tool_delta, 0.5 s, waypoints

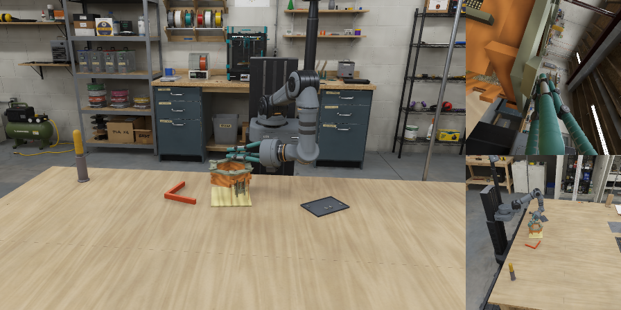R -6 443 1278, -89 16 42, -44 -51 -74, 14. Base. Camera 595, 0 33 94, 100 0 0

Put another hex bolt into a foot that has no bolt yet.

R464523482516527499499 B500500500
